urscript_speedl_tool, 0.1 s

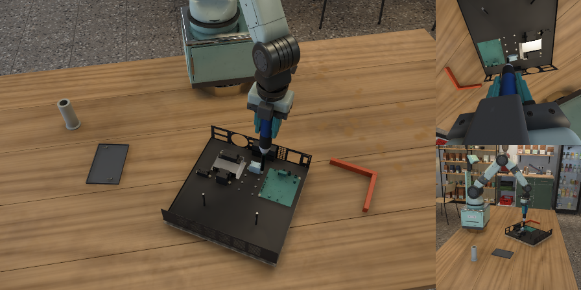R 106 688 629, 0 100 1, -92 -1 40, 32. Camera 892, -2 76 64, 100 2 0

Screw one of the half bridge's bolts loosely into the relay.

speedl(in_tool([0.002, 0.002, 0.008, 0.00, 0.00, 0.00]), a=5)
rq_move(253)
